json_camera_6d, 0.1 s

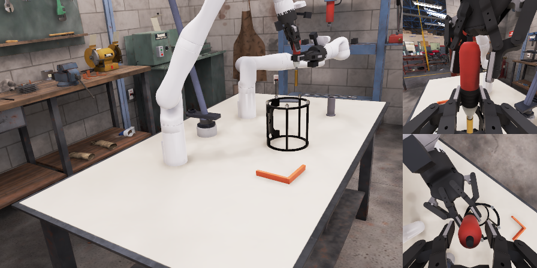R 392 -370 1449, 36 88 33, 6 33 -94, 56. L 411 -325 1472, -81 26 -53, -59 -23 78, 30. Camera 588, -8 -94 -34
{"right": {"position": [0.392, -0.370, 1.449], "rotation": [0.933, -0.353, -0.069, 0.055, 0.331, -0.942], "gripper": 0.056}, "left": {"position": [0.411, -0.325, 1.472], "rotation": [-0.077, -0.939, -0.335, -0.587, -0.229, 0.776], "gripper": 0.030}}

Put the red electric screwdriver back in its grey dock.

{"right": {"position": [0.367, -0.370, 1.447], "rotation": [0.933, -0.353, -0.069, 0.055, 0.330, -0.942], "gripper": 0.056}, "left": {"position": [0.411, -0.325, 1.472], "rotation": [-0.077, -0.939, -0.335, -0.594, -0.226, 0.772], "gripper": 0.021}}
